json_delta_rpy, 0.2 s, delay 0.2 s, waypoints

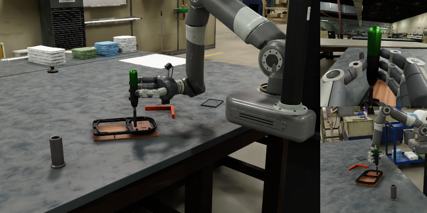R 539 202 174, 16 98 7, 99 -16 1, 24, tips 0 -26 175, 30 21 178, 0 21 178, -30 21 178. Base. Camera -533 1065 542, 70 -64 -30, -68 -73 -1

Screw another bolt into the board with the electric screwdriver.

{"arm": {"position": {"x": -0.2, "y": 1.4, "z": -1.2}, "grip": 0.06, "thumb": {"thumb_x": 0.0, "thumb_y": 22.1, "thumb_z": -8.1}, "index": {"index_x": 0.0, "index_y": -12.1, "index_z": -4.1}, "middle": {"middle_x": 0.0, "middle_y": -12.8, "middle_z": -4.6}, "ring": {"ring_x": 0.0, "ring_y": -11.9, "ring_z": -4.0}}, "base": {"forward": -0.1, "left": 0.0, "turn_left": -0.1}}
